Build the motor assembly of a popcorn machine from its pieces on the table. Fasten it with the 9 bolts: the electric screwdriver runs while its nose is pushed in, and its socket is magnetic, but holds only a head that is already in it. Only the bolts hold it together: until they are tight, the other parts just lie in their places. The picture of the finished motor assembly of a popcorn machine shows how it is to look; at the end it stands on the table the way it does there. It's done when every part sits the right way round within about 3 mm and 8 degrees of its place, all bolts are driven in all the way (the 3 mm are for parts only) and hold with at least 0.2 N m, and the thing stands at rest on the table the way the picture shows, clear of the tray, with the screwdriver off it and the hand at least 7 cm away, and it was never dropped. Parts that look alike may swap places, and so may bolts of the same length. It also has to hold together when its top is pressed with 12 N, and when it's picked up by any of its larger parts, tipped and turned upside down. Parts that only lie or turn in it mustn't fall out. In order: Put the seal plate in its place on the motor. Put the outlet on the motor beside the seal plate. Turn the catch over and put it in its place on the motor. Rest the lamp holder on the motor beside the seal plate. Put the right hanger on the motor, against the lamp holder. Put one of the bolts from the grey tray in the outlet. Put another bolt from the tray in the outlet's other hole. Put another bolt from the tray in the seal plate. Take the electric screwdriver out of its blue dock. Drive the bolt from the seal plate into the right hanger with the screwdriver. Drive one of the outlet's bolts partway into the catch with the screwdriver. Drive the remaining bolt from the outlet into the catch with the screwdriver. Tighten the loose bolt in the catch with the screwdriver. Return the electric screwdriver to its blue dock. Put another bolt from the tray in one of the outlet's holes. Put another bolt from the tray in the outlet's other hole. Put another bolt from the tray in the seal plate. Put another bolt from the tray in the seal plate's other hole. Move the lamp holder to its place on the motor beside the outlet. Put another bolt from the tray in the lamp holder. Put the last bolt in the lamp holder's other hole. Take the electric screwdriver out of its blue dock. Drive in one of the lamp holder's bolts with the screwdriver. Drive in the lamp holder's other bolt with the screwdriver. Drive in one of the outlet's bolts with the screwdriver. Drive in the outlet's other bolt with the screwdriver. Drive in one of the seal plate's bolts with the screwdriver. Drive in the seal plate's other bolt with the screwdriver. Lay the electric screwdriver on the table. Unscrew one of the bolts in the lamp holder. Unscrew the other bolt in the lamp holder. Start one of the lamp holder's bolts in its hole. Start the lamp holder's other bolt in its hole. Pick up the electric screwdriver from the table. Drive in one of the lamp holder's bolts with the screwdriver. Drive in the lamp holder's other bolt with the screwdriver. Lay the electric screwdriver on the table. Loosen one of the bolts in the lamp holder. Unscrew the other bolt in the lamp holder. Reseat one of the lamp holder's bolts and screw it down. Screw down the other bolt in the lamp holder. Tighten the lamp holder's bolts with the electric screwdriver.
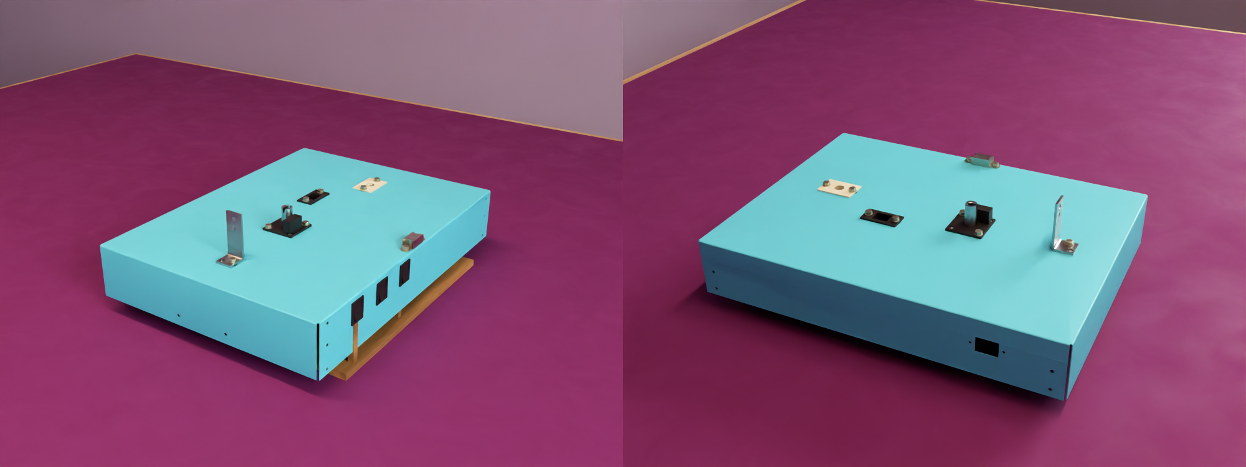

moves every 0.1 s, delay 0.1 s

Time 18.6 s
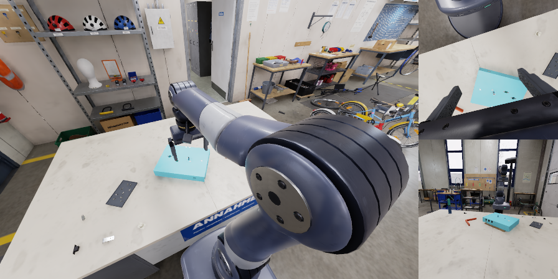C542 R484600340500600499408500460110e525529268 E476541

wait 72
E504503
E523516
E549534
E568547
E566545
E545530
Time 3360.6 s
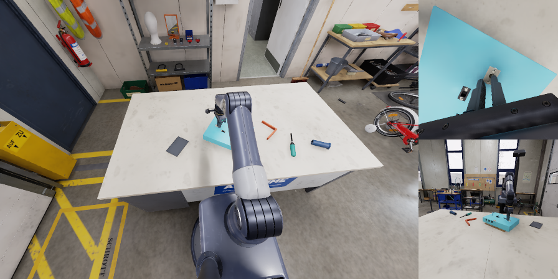C554 R513695423500600500470500595011e521588354 E494554

R501500499500499500500
R500500499500481500500
R500500499500459500500
R501499499500448500500
R501499499500445501500
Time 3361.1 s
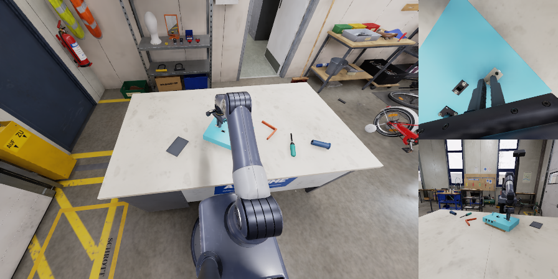C554 R513695423500600500435500576011e521588354 E494554

R501499499500445501500
R500499499500445500500
R500499499500445500500
R500499499500446500500
R501499499500446500500
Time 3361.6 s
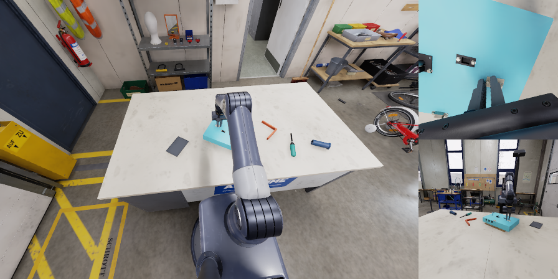C554 R513695423499600499402499481011e521588354 E494554

R500499499500446500500
R500500499500445500500
R500500499500445500500
R501499499500445500500
R501499499501445500500
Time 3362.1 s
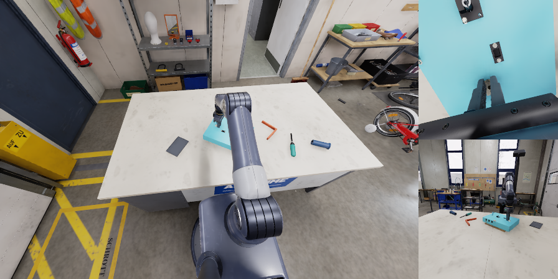C554 R513695423500600498477498403011e521589354 E494554

R501499499501445500500
R501499499500445500500
R500500500500446500500
R500500499500445500500
R500499499500445500500
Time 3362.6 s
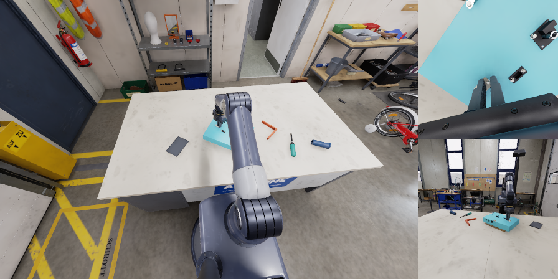C554 R513695423500600499564499423011e521588354 E494554

R501498499500446500500
R501498499500464500500
R501499499500487500500
hold
R500499499500500500500
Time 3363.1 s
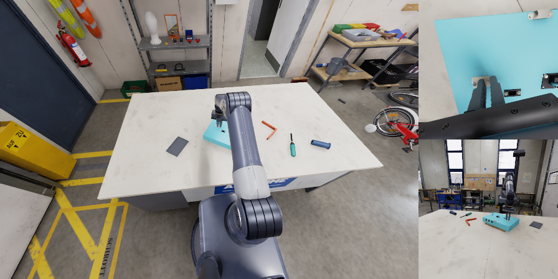C554 R513695423501600499597499477011e521588354 E494554

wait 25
R501500500
hold
R501500499
hold
hold
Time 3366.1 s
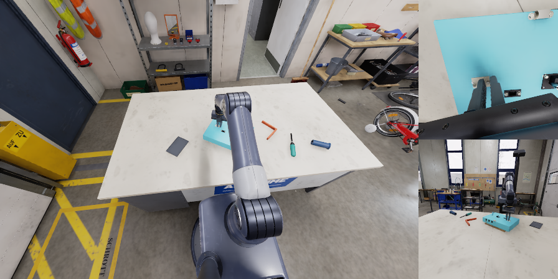C554 R513695423501600499597499477011e521588354 E494554

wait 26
R501499499500500500489
hold
hold
hold
hold
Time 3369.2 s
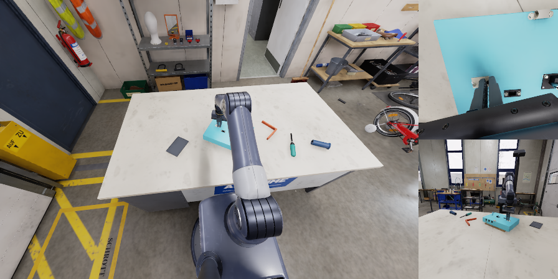C554 R513695423501600499597499477006e521588354 E494554

hold
hold
hold
hold
hold
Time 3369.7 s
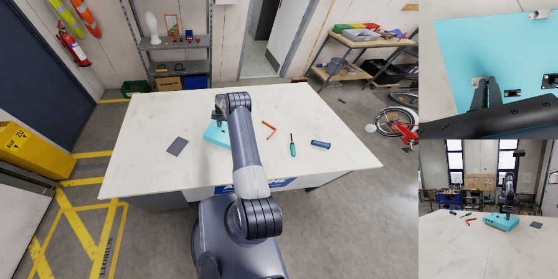C554 R513695423501600499597499477006e521588354 E494554

hold
hold
hold
hold
R501499500500504500500
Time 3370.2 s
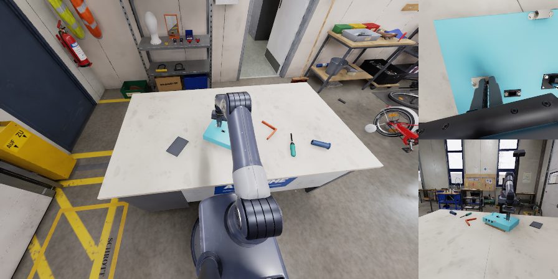C554 R513695423501600499597499477006e521588354 E494554

R501499499500521500500
R501499499501538500500
R501499499501544500500
R501500499500546500500
R501500499500545500500
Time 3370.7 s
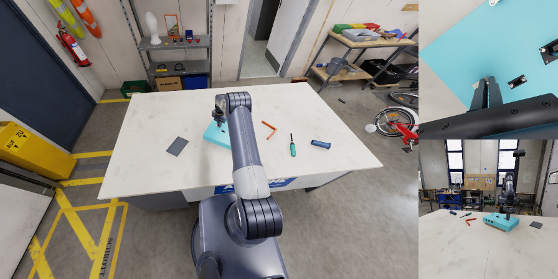C554 R513695423500600499570499428006e521588354 E494554

R501500500500545500500
R501500500500545500500
R501500500500546500500
R501500500500546500500
R501500499500545500500
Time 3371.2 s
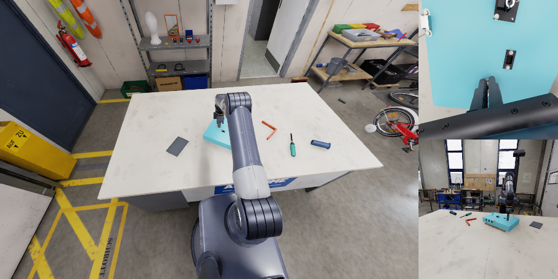C554 R513695423499600499481498402006e521589354 E494554

R501500499500545500500
R501500499500545499500
R501500499500546499500
R501500499500546500500
R501500499500546500500
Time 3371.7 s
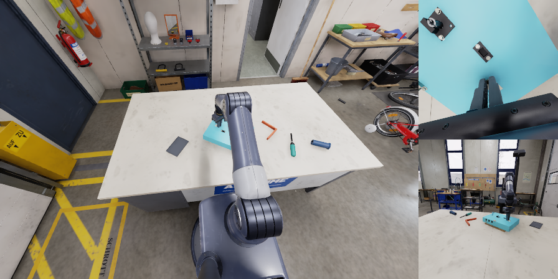C554 R513695423499600499417499444006e521588354 E494554

R501500499500545500500
R501500499500545500500
R501500499500545500500
R501500499500545500500
R501500499500546500500
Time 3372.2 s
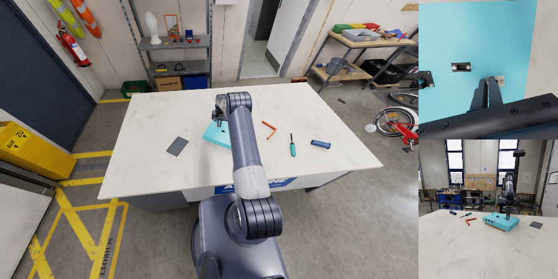C554 R513695423499600500406499535006e521588354 E494554

R501500499500546500500
R501500499500545500500
R501500499500546500500
R501500499499541500500
R501500499499524500500
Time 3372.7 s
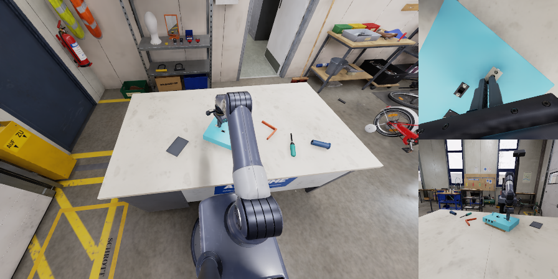C554 R513695423499600500464500593006e521588354 E494554

hold
hold
hold
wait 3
R501500499500500500514
R501500499500500500506
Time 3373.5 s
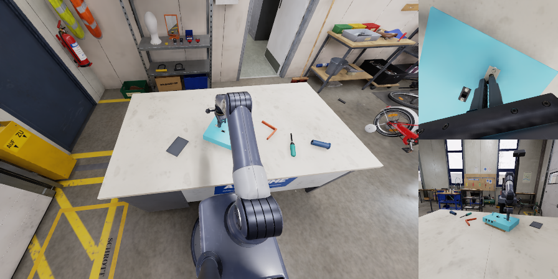C554 R513695423500600500471500596006e521588354 E494554

hold
hold
R500500499500494500500
R500500499500475500500
R500500499500457500500
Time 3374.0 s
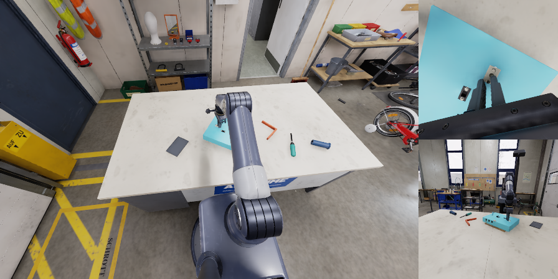C554 R513695423500600500463500593012e521588354 E494554

R500500499501450500500
R499500499500450501500
R499500499500450500500
R500500499500451500500
R499500499500450500500
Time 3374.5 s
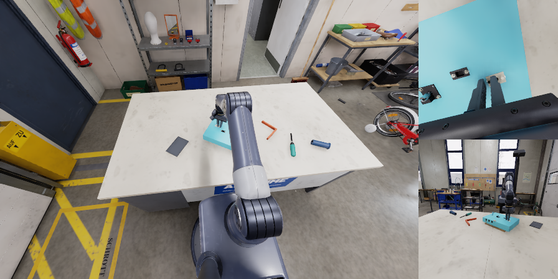C554 R513695423500600500403500526012e521588354 E494554

R499500499500450500500
R499500499500450500500
R499500500500450500500
R500500500500450500500
R500500499500450500500
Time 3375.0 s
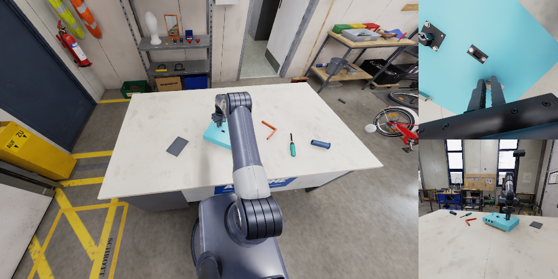C554 R513695423500600499423499436012e521588354 E494554

R500500499500450500500
R500500499500450500500
R500500499500450500500
R500500499500450500500
R499500499500450500500
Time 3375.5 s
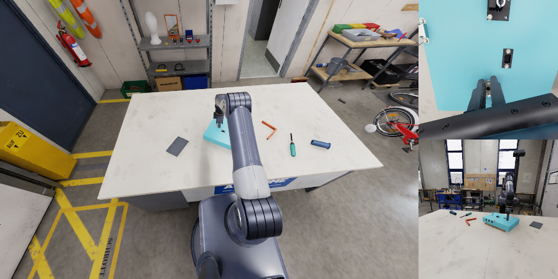C554 R513695423500600499507499400012e521588354 E494554

R499500499500450500500
R500500499499450500500
R500500499499450500500
R500500499500450500500
R500500499500456500500
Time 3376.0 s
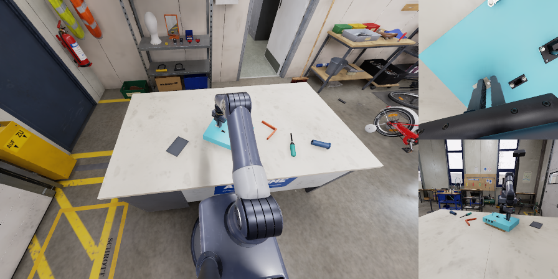C554 R513695423501600499586499448012e520589354 E494554

R500500499500476500500
R501500499500492501500
hold
hold
hold
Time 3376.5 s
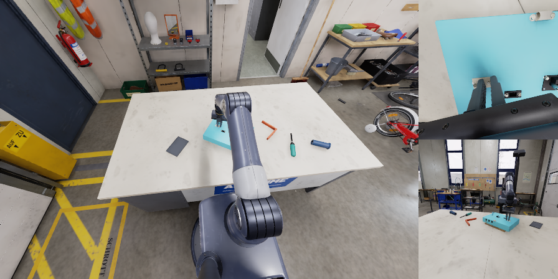C554 R513695423500600499598500478012e521588354 E494554

hold
R500500499500501500488
hold
hold
R500500499
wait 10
R500500499500503500500
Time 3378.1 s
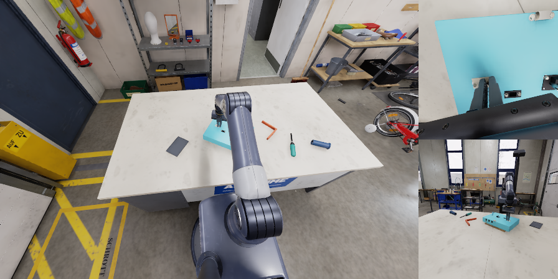C554 R513695423500600499597500478006e521588354 E494554

R500500499500518500500
R500500499500536500500
R500500499500544500500
R500500499499546500500
R500499499500547500500
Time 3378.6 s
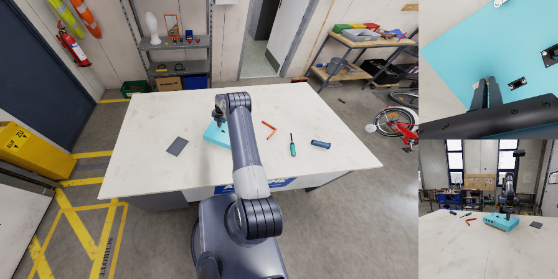C554 R513695423501600499573499432006e521588354 E494554

R500499498500547500500
R500499499500547501500
R500499499500547501500
R500499499500546500500
R499499500500546500500
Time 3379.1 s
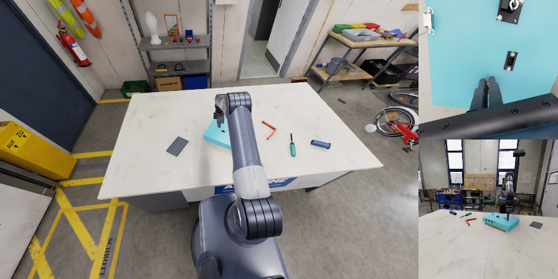C554 R513695423500600499485499401006e521588354 E494554

R499499500500546501500
R499499500500545501500
R500499500500545501500
R500499500500546500500
R500499500500546500500
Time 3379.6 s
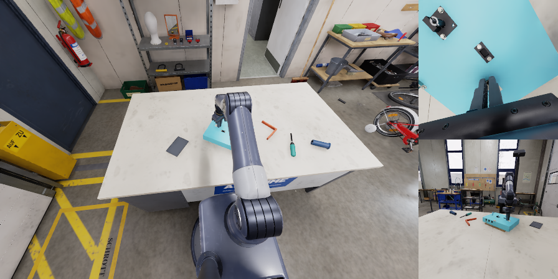C554 R513695423499600499420499441006e521588354 E494554

R500499500500546500500
R500499501500545500500
R500499501500546500500
R500499501501546500500
R501499501501545501500
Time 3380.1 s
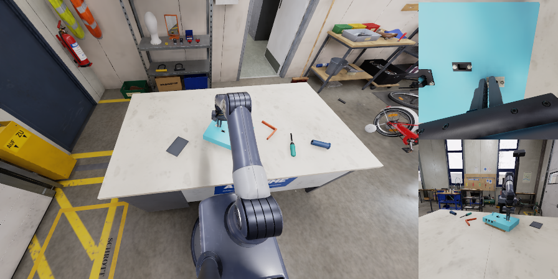C554 R513695423500600499403500524006e521589354 E494554

R501499501501546501500
R501499501501546500500
R501499500500546500500
R501499500500544500500
R501499500500528500500
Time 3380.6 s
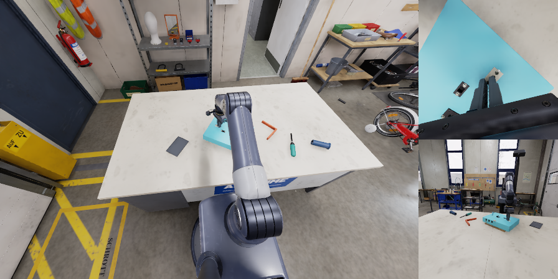C554 R513695423500600500455500590006e521588354 E494554

hold
hold
R501499500501500500500
hold
R501499500500500500500
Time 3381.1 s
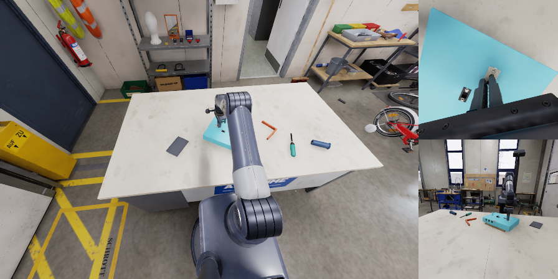C554 R513695423500600500471500596006e521588354 E494554

hold
hold
hold
hold
hold
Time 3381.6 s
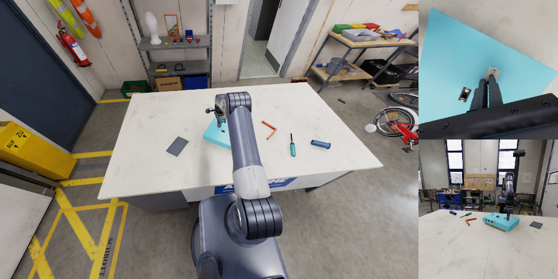C554 R513695423500600500471500596006e521588354 E494554

R501499500501500500515
R501499500501500500506
R501499500500499500500
hold
R500500499500492500500
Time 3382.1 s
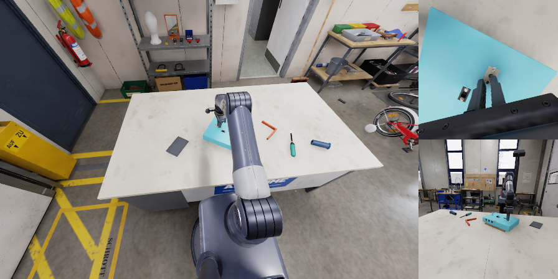C554 R513695423500600500471500596012e521588354 E494554

R500499499500473500500
R500499499500457500500
R500499499500451500500
R501499499500450500500
R501499499500450500500
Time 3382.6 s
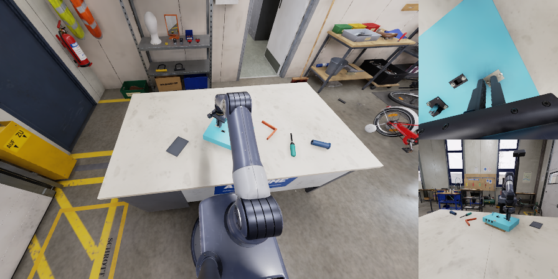C554 R513695423500600500419500558012e521588354 E494554

R501499499500450500500
R501499499500450500500
R501499499500451500500
R501499499500451500500
R501499499500450500500
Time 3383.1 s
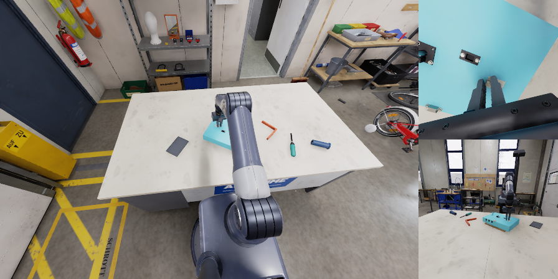C554 R513695423499600499406499467012e521588354 E494554

R501499499500451500500
R500499499500450500500
R500500499500450500500
R500500499500451500500
R500499499500451500500
